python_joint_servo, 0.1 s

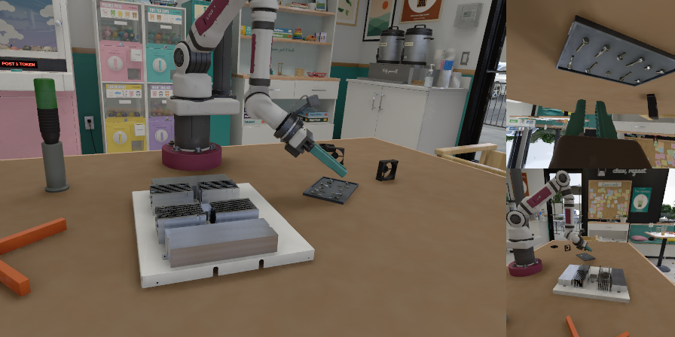R joints -18 44 136 123 65 -17, 352 247 64, 44 69 -57, -83 55 2, 12. Camera 949 -277 298, -85 43 -30, 43 90 5
arm.servo_j([-0.312, 0.774, 2.380, 2.149, 1.138, -0.295])
arm.gripper.move(0.012)

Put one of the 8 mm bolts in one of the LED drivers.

arm.servo_j([-0.509, 0.912, 2.433, 2.452, 1.511, -0.459])
